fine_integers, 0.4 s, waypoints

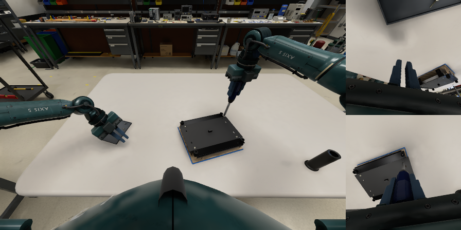R 567 -272 983, 0 0 -100, 17 -99 0, 29. L 428 222 831, -8 -50 -86, 73 -61 29, 10. Base. Head 0 45. Camera 111 0 1298, 71 0 -71, 0 -100 0
56699,-27220,98268,-31289,-2611,-4,2872,42833,22151,83120,24482,10403,-3881,1038,0,0,0,1,7858

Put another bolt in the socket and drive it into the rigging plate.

56701,-27175,98186,-31305,-2620,32,20,44099,25529,82044,22343,18751,-3372,1038,-2,-16,0,21,7857
